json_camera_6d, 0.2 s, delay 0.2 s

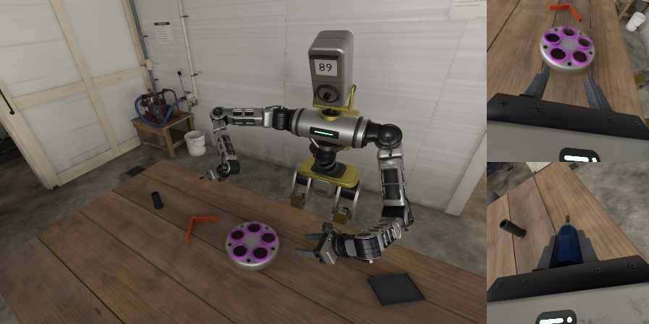R -165 66 1218, -56 20 80, 75 -30 59, 33. L 206 279 818, -66 22 72, 58 -47 67, 60. Base. Camera 854, -7 -84 -54
{"right": {"position": [-0.165, 0.066, 1.218], "rotation": [-0.360, -0.933, -0.013, 0.748, -0.297, 0.593], "gripper": 0.033}, "left": {"position": [0.206, 0.279, 0.818], "rotation": [-0.485, -0.856, -0.179, 0.578, -0.467, 0.669], "gripper": 0.060}, "base": [0.000, 0.000, 0.000]}

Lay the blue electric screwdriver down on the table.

{"right": {"position": [-0.186, 0.077, 1.280], "rotation": [-0.377, -0.902, -0.209, 0.690, -0.424, 0.586], "gripper": 0.023}, "left": {"position": [0.206, 0.279, 0.818], "rotation": [-0.485, -0.856, -0.180, 0.578, -0.468, 0.669], "gripper": 0.060}, "base": [0.000, 0.000, 0.000]}
